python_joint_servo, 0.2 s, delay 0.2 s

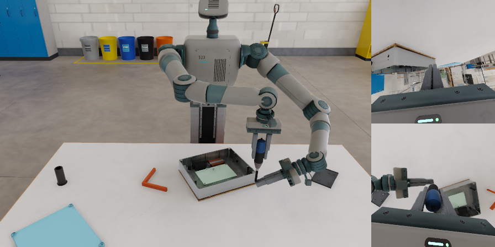R joints 85 -10 -85 63 -98 93 76, 627 175 243, 0 0 -100, -8 -100 0, 37. L joints 46 44 -61 73 128 -63 88, 628 188 97, 0 -89 -46, 100 0 0, 2. Torso joints 773. Base. Camera 1604 -110 896, -89 -2 -46, -2 100 -1
right.servo_j([1.478, -0.168, -1.480, 1.095, -1.707, 1.622, 1.330])
right.gripper.move(0.037)
left.servo_j([0.794, 0.775, -1.065, 1.270, 2.232, -1.099, 1.540])
left.gripper.move(0.002)
torso.move(0.773)
base.move(0.000, 0.000, 0.000)

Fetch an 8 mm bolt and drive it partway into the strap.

right.servo_j([1.479, -0.170, -1.480, 1.091, -1.705, 1.627, 1.328])
right.gripper.move(0.000)
left.servo_j([0.794, 0.774, -1.065, 1.270, 2.233, -1.099, 1.539])
left.gripper.move(0.003)
